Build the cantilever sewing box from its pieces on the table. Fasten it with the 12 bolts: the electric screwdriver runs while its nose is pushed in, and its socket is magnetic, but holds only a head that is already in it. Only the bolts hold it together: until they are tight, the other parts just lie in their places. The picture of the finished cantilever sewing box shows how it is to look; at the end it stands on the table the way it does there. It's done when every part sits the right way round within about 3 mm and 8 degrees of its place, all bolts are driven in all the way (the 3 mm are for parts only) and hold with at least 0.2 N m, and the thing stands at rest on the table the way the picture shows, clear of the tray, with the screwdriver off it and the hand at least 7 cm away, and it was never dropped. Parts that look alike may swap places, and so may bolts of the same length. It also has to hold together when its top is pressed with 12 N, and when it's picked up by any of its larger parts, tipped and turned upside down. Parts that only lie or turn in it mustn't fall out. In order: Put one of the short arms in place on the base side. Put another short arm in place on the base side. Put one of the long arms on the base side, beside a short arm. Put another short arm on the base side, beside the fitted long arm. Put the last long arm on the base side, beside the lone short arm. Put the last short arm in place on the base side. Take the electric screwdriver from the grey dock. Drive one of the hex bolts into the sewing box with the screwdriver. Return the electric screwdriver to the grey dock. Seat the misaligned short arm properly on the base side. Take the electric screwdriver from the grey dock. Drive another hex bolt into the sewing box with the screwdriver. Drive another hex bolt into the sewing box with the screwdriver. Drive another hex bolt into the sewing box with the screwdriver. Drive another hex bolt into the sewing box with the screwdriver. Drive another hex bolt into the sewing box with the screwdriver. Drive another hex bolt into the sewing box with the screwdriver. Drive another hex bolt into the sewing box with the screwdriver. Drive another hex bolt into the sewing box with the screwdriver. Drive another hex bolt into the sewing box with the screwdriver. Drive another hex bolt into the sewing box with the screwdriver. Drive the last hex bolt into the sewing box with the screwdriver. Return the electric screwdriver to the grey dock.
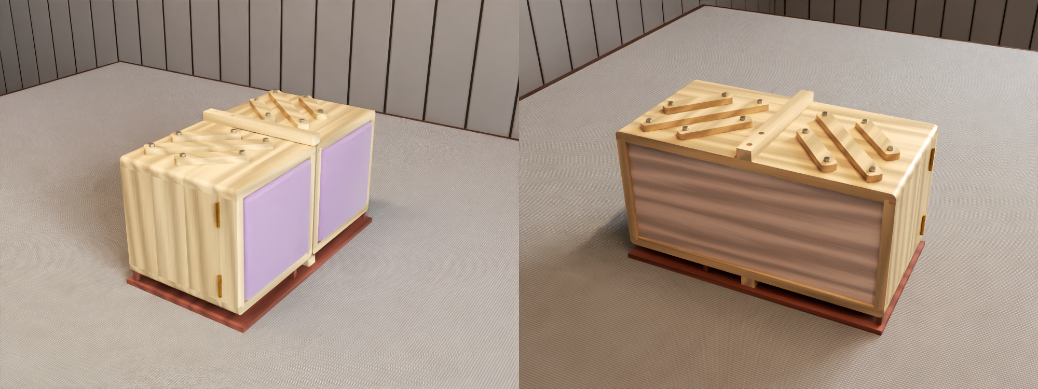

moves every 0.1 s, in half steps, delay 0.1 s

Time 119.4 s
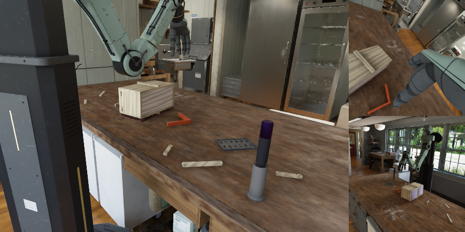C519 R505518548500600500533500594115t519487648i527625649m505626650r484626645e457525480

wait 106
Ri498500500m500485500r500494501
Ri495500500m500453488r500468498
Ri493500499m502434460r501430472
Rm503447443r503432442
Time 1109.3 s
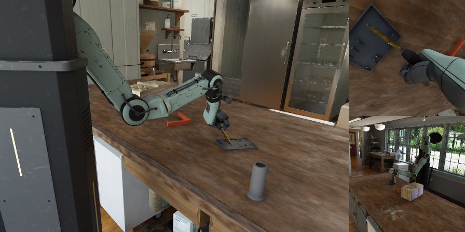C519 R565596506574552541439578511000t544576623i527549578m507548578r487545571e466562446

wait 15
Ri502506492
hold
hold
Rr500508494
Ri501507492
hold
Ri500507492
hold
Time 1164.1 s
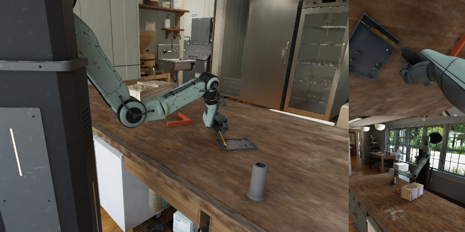C519 R564599503579553532440578517000t544576623i527549578m507548578r487545571e463564445

hold
hold
hold
hold
hold
Rm500508494
hold
hold
hold
hold
hold
hold
Rm501507493
hold
hold
hold
hold
hold
hold
Rm499508494
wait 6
Rm500507493
hold
hold
hold
hold
R499496497497500501500
R500496496
R500496496
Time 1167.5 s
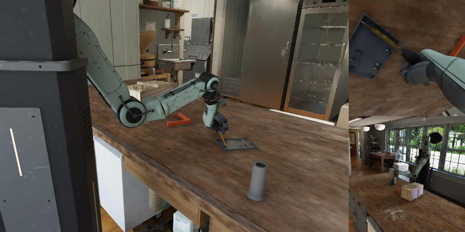C519 R564598502579553532440579516000t544576623i527549578m507548578r487545571e463564445

R500498496
R500498496
R499500497
R499502497m501508494
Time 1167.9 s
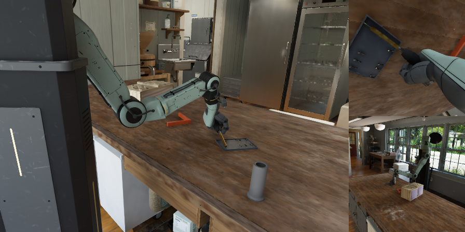C519 R565598501579553532440579516000t544576623i527549578m507548578r487545571e464564445

hold
R502500497
hold
R499496497
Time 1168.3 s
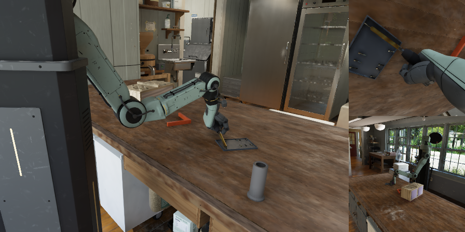C519 R565599501579553531440579516000t544576623i527549578m508548578r487545571e464564445

R498494499
R498494499m500507493
R498494503
R497492505
